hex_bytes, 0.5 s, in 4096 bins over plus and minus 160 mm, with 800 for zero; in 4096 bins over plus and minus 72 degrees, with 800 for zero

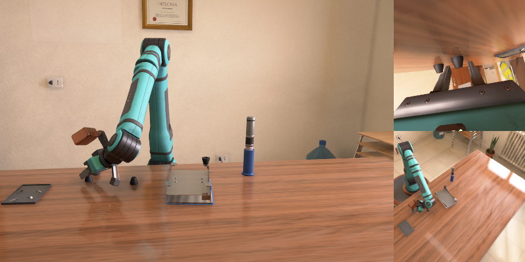R -376 389 1093, -68 57 46, -56 0 -83, 40. Base. Camera 418, 0 21 98, 100 -2 0

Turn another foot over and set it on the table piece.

84F80B84E800800800A20800800800
